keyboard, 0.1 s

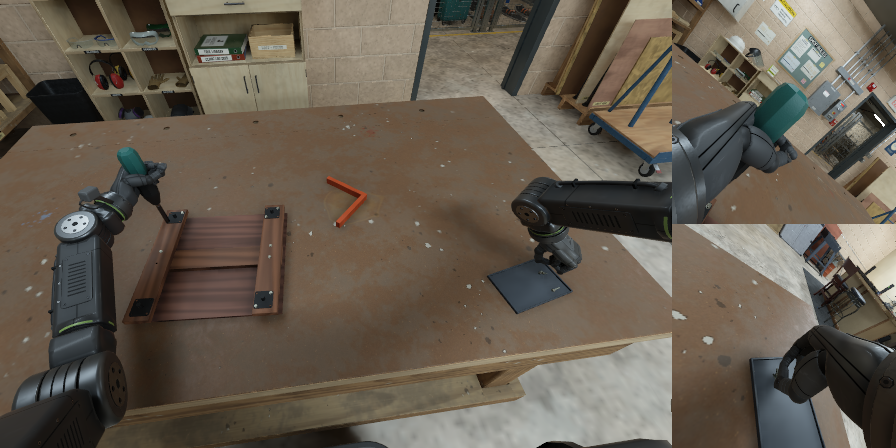R 465 570 373, 0 100 0, 93 1 -36, 0, tips 14 35 90, 16 43 91, 6 38 53, -9 36 47, -18 35 43. L -374 412 530, 80 1 60, 60 9 -80, 0, tips 12 -37 97, 18 -23 94, 6 -33 65, -8 -32 64, -19 -31 62. Base. Camera 597, 0 76 66, 100 0 0

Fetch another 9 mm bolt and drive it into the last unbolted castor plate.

-
